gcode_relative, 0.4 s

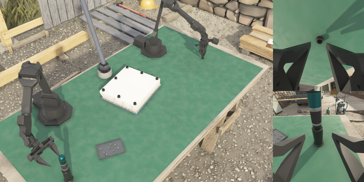R 423 -700 109, 93 13 -34, 13 -99 -1, 60. L 414 639 37, 16 8 -98, -44 90 0, 34. Camera 1256 -977 1271, -51 53 -67, 73 69 -1

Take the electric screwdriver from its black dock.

T2 G91 G1 X0.6 Y1.5 Z-11.5 A0.0 B0.0 C-0.1 S33.9
